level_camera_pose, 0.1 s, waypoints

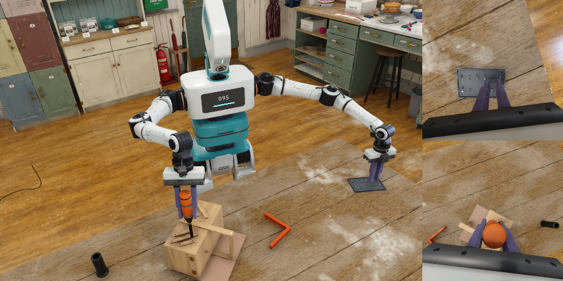R -142 802 787, -1 97 -26, -100 0 6, 37. L 695 1063 1212, 0 100 0, 98 0 20, 17. Base. Camera 1854, -4 55 84, 100 8 0
R465701447499597474400500506037 L674766553500600500598500520017 B500500500

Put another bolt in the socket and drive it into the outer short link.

R465701447500597475400501506000 L674766553500600499598500519017
